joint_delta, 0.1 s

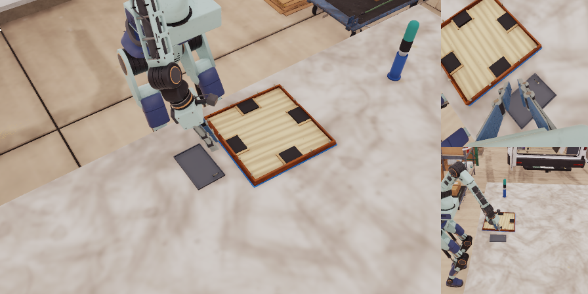R joints 45 40 18 112 26 29 64, 489 -134 76, 24 33 -91, 88 -47 6, 20. Torso joints 343. Base. Camera 1214 -577 1099, -53 34 -78, 56 83 -1

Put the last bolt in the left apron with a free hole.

R589641559321477684340503 B500500500
